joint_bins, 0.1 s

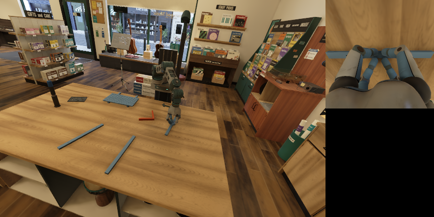R joints 4 -37 60 63 0 58 -94, 651 262 25, 0 0 -100, -61 80 0, 21, tips 0 -20 157, 20 0 157, 0 20 157, -20 0 158. Torso joints 557. Base. Camera 1578 340 695, -84 -16 -51, -24 96 10

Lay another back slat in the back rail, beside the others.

129 128 124 129 128 131 128 9 128 128 128 128 128 128 128 128 128 128 128 128 128 128 128 128
